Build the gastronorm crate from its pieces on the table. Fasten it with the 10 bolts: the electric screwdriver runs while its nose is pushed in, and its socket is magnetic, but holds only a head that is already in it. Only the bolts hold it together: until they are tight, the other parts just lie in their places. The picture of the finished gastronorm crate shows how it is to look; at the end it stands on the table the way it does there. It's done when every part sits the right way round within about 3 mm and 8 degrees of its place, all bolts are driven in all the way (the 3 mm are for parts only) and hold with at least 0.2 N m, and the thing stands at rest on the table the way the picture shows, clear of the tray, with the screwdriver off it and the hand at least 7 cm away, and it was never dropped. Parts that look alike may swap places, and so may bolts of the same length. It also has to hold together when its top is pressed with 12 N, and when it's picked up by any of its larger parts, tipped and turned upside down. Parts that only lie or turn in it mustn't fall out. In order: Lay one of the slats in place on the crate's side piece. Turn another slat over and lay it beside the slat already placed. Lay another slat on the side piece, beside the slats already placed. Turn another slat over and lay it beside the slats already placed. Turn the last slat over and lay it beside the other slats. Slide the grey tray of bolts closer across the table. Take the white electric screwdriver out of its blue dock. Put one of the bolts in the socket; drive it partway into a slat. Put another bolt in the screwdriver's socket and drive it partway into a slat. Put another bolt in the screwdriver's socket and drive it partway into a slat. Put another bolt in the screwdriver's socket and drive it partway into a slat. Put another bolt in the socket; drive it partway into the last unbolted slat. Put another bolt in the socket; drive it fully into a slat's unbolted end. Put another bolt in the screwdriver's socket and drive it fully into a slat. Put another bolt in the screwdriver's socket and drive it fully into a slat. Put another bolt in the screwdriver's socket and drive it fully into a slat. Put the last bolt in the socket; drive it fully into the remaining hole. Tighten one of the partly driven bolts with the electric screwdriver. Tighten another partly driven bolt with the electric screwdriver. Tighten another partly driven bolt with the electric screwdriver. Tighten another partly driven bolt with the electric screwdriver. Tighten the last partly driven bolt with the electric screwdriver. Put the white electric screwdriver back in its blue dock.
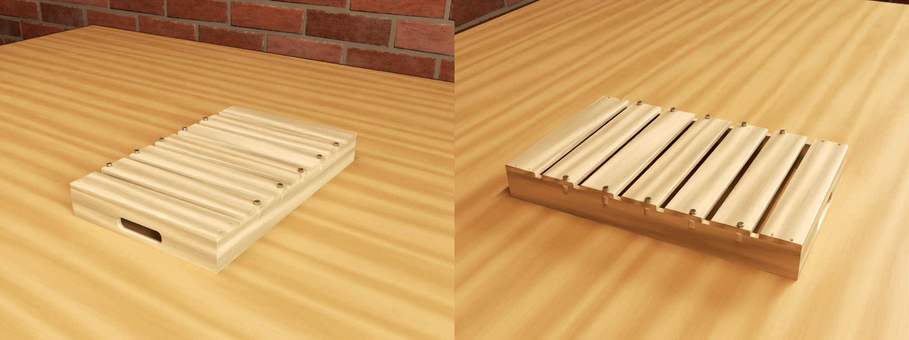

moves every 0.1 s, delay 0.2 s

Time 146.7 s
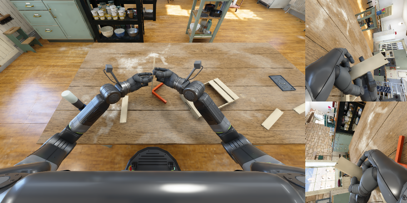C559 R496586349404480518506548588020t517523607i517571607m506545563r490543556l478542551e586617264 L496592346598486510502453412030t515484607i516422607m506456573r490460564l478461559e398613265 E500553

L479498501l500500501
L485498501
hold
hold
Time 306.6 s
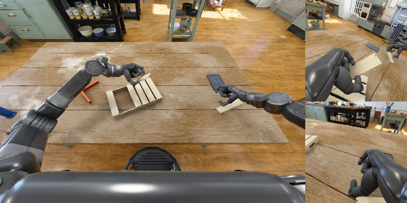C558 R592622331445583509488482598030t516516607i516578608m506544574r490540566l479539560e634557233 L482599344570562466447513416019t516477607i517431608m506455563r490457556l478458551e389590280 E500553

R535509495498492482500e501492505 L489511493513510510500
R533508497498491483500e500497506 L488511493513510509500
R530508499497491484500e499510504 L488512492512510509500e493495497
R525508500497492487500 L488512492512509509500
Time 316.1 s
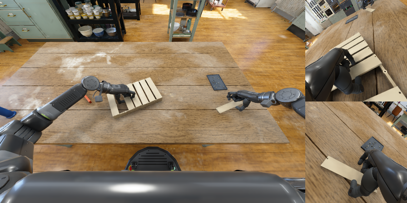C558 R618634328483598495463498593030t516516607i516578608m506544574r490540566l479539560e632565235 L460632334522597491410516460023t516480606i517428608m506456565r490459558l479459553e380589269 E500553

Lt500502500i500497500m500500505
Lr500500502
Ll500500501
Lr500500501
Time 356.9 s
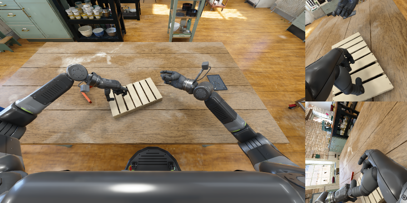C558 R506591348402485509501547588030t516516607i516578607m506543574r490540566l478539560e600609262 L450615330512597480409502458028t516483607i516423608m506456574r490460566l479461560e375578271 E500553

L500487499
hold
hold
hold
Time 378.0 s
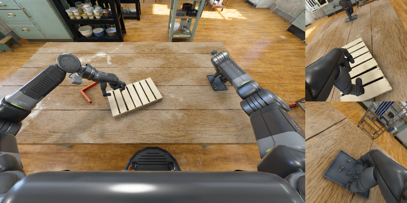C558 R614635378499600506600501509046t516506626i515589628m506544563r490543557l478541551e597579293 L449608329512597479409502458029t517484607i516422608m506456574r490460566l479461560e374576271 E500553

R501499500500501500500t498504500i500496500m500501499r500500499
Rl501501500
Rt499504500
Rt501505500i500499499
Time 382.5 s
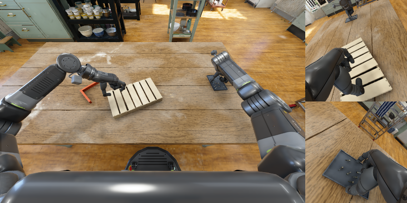C558 R614635378499600506600501510051t515502624i515591626m506543574r490540566l479539559e597580293 L449608329512597479409502458029t517484607i516422608m506456574r490460566l479461560e374576271 E500553

hold
Ri500505499
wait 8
R501498499
R501496499i500506499
R501494499
R500493499t500499500
R499493499t500493500i500504500
R499494499t500488499i500507499
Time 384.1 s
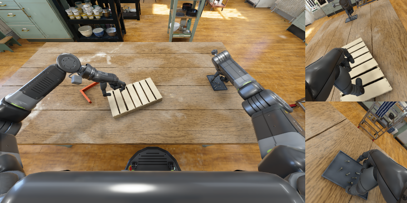C558 R614633377499600506600501510054t515502624i515597625m506543574r490540566l479539559e597579293 L449608329512597479409502458029t517484607i516422608m506456574r490460566l479461560e374576271 E500553

R500496500500501500500t500488498i500507499
R501496501500503500500i500505499
R501497501
hold
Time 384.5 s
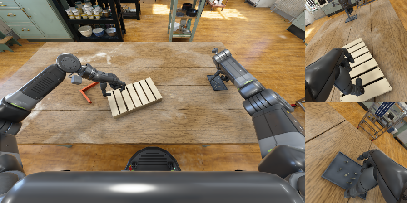C558 R614632378499600505600501508070t515489623i515605624m506543574r490540566l479539559e597578294 L449608329512597479409502458029t517484607i516422608m506456574r490460566l479461560e374576271 E500553

Rt500499500
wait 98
R500499499
R500500499
R501503498
R500505498
R500506498
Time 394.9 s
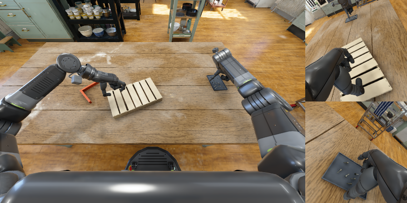C558 R614632378499600505600501507073t515487623i515606623m506543574r490540566l479539559e596578294 L449608329512597479409502458029t517484607i516422608m506456574r490460566l479461560e374576271 E500553

R500506498
R500506498
R500505498
R499503498
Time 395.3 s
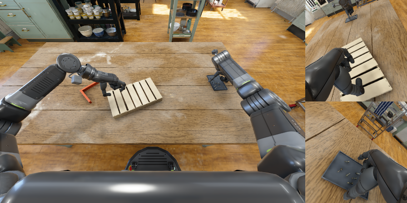C558 R615635377499600505600501507073t515487623i515606623m506543574r490540566l479539559e596580293 L449608329512597479409502458029t517484607i516422608m506456574r490460566l479461560e374576271 E500553

R499501499
hold
hold
R500499499
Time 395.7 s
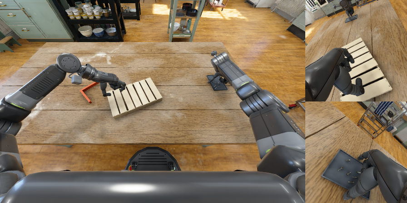C558 R614637377499600505600501507073t515487623i515606623m506543574r490540566l479539559e595580293 L449608329512597479409502458029t517484607i516422608m506456574r490460566l479461560e374576271 E500553

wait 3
R500499499
R500500499
hold
Rt500510502i500490502
Rt500511502i500489502
hold
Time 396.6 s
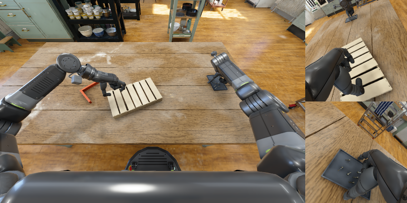C558 R614637377499600505600501507072t515487623i515606623m506543574r490540566l479539559e595580293 L449608329512597479409502458029t517484607i516422608m506456574r490460566l479461560e374576271 E500553

Rt500504501i500494502
Rt500508502i500490503m500500498r500501498l500500498
R499500499t500509502i500489503m500500497r500500497l501500497
Rm500500497
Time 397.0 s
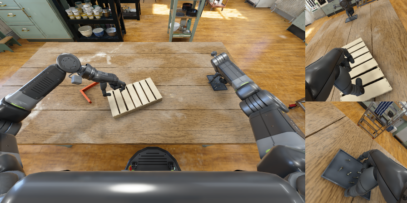C558 R614637377499600505600501507064t515494624i515601625m506543574r490540566l479539559e595580293 L449608329512597479409502458029t517484607i516422608m506456574r490460566l479461560e374576271 E500553

Rm500500497r500500497l501501497
R500500499500500500500m500500497r500500497
Rm500500497l500500498
Rm500500497r500500497l500500498
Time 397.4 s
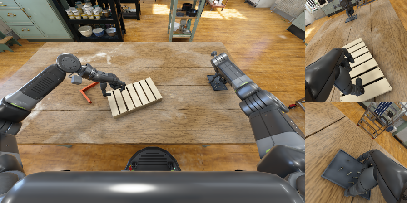C558 R615637377499600506600500507063t515494624i515601625m506544570r490540562l479539556e595580293 L449608329512597479409502458029t517484607i516422608m506456574r490460566l479461560e374576271 E500553

Rm500500497
Rm500500497r500501498
Rm500501498l500501499
Rm500501498r500501499
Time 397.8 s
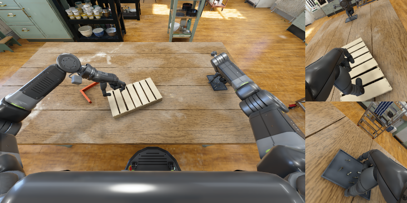C558 R615637377499600506600500507063t515494624i515601625m506544567r490540559l479540553e595580293 L449608329512597479409502458029t517484607i516422608m506456574r490460566l479461560e374576271 E500553

Rr500501499l500501499
Rr500501499
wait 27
R499501499
R499500499500499500500
R499500498500498500500
R498501497500496500500
R497500495500494500500i501490502
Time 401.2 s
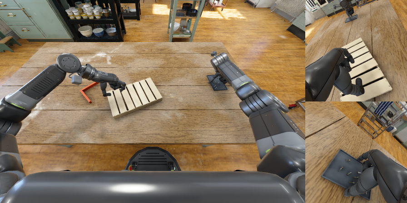C558 R615637377500600506600500508064t515494624i515601625m506545564r490542558l479541552e596580293 L449608329512597479409502458029t517484607i516422608m506456574r490460566l479461560e374576271 E500553

R497500494500492500500t498508501
R496501493500491500500t496507501
R495501492500489500500t494506501
R493501490500487500500
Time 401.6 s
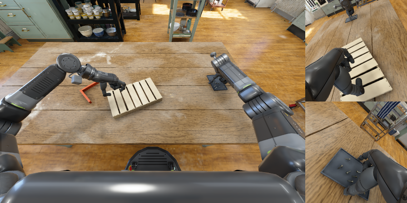C558 R614637376499600506599500516063t519496625i515603624m506545564r490542558l479541552e600581289 L449608329512597479409502458029t517484607i516422608m506456574r490460566l479461560e374576271 E500553

R493501489500486500500t493504500
R492501489499484500500i501486503
R491501489499483500500
R490501488500482500500
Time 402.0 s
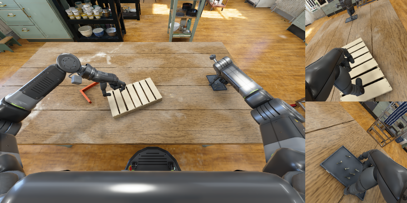C558 R612637373498600506595500532064t517497625i515606623m506545564r490542558l479541552e606582283 L449608329512597479409502458029t517484607i516422608m506456574r490460566l479461560e374576271 E500553

R490501488500482500500i502481505
R492504488499482500500t502504501i500486503
R494502489499482501500t503504501
R494502488499482501500
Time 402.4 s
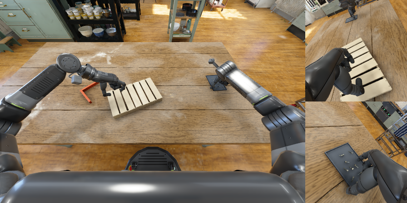C558 R609636369498600506584498554055t512500625i516596626m506545564r490542558l479541552e613582276 L449608329512597479409502458029t517484607i516422608m506456574r490460566l479461560e374576271 E500553

R502499502500504500500
hold
Ri500497500
hold
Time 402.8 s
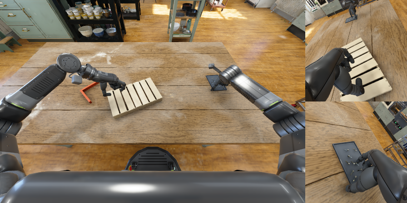C558 R609636368498600506580498560049t515504626i515591627m506545564r490542558l479541552e613582275 L449608329512597480409502458029t517484607i516422608m506456574r490460566l479461560e374576272 E500553

hold
Rt500501500
Ri500498500
hold
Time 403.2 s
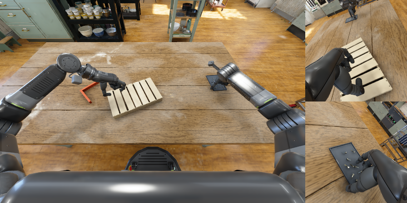C558 R609636369498600506581498559048t515504626i515590626m506545564r490542558l479541552e614582275 L449608329512597479409502458029t517484607i516422608m506456574r490460566l479461560e374576271 E500553

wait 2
Rt500501499
hold
Ri500498500
Rt500493499i500506499m500500506r500499505l500499504
hold
Ri500507498m500500506
Rt500498500i500504499m500500505r500500502l500500502
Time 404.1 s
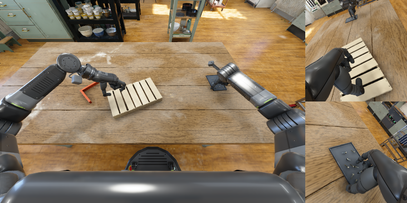C558 R609636369498600506581498559053t515501625i515593626m506544569r490541561l478540555e614582275 L449608329512597479409502458029t517484607i516422608m506456574r490460566l479461560e374576271 E500553

Rm500499504r500500502l500500502
Rm500499503
Rr500500502l500500502
Ri500498501r500499502l501499502
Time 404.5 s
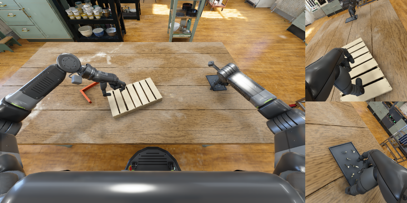C558 R609636368498600506581498559056t515499625i515597625m506543574r490541565l478540558e613582275 L449608329512597479409502458029t517484607i516422608m506456574r490460566l479461560e374576271 E500553

Ri500497501
hold
hold
Ri500498500
hold
Ri500498500
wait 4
R500496499
R500491499
R500478499
R500467499i500501500
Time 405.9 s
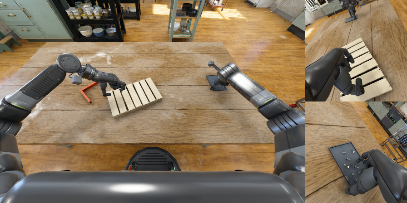C558 R609636368498600506581498559054t515499625i515593625m506543574r490540566l479539559e614581275 L449608329512597479409502458029t517484607i516422608m506456574r490460566l479461560e374576271 E500553

R500465499
R499471499
R500482500
hold
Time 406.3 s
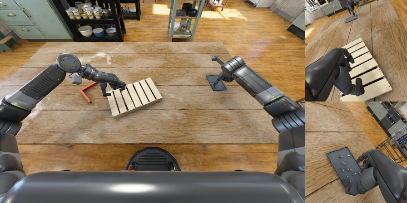C558 R609624368498600506581498559055t515499625i515594625m506543574r490540566l479539559e615578275 L449608329512597479409502458029t517484607i516422608m506456574r490460566l479461560e374576271 E500553

hold
hold
hold
hold
hold
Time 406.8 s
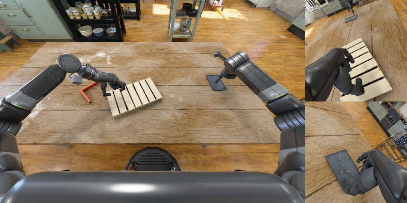C558 R609621368498600506581498559054t515499625i515594625m506543574r490540566l479539559e615577275 L449608329512597479409502458029t517484607i516422608m506456574r490460566l479461560e374576271 E500553

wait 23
Rt500502500i500498500
Rt501513498i499491502
Rt504536483i500471502
Rt505541464i502460500l499500500
Rt505530461i502468498
Rl499500500
Ri501492498
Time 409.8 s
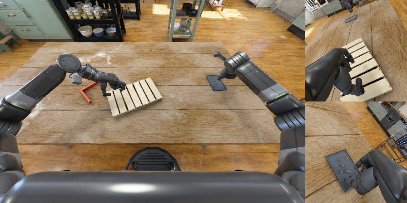C558 R609621369498600506581498559000t520542595i516558627m506543574r490540566l478539559e615577275 L449608329512597479409502458029t517484607i516422608m506456574r490460566l479461560e374576271 E500553

Rt500501495i500497499
hold
hold
Rt500500498
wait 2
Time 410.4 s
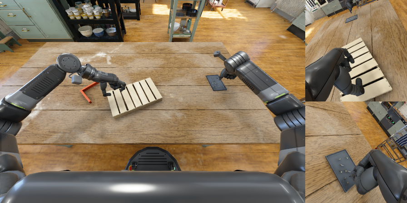C558 R609621369498600506581498559000t521544581i517546624m506543574r490540566l478539559e615577275 L449608329512597479409502458029t517484607i516422608m506456574r490460566l479461560e374576271 E500553

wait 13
R500499498500499500500
R501501498500497500500
R503503496499493499500
R506505493498489499500e510494489
R508507490498485499500
R510509489498482499500
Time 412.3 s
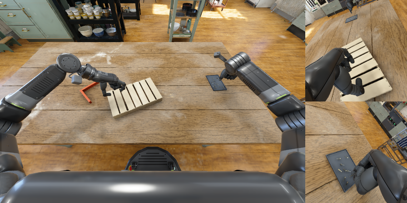C558 R610622368498600505577498564000t521544581i517546624m506543574r490540566l478539559e618576273 L449608329512597479409502458029t517484607i516422608m506456574r490460566l479461560e374576271 E500553

R510511489498482499500
R509512489498484499500
R507514491498488500500
R504515495499492500500
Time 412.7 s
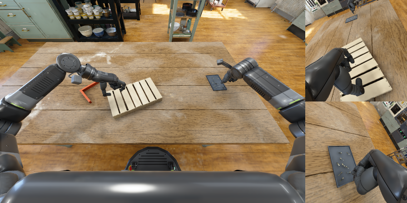C558 R614627363499600501559500581000t521544581i517546624m506543574r490540566l478539559e622574266 L449608329512597479409502458029t517484607i516422608m506456574r490460566l479461560e374576271 E500553

R502514497500496500500
R500511498
R500507499
R500504499
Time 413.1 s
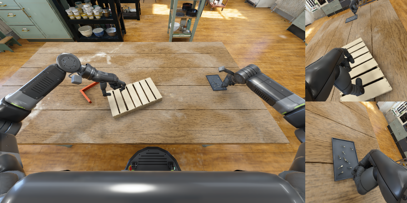C558 R615633362499600500550501586000t521544581i517546624m506543574r490540566l478539559e623575264 L449608329512597479409502458029t517484607i516422608m506456574r490460566l479461560e374576271 E500553

R500502499
hold
hold
hold
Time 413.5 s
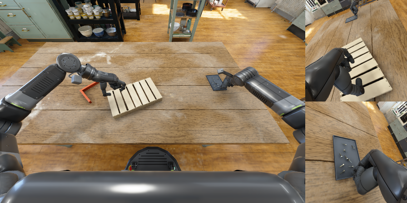C558 R616635361499600500551501586000t521544581i517546624m506543574r490540566l478539559e623576264 L449608329512597479409502458029t517484607i516422608m506456574r490460566l479461560e374576271 E500553

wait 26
R500500499
R500502499
R499504499
R499504499
R499505499
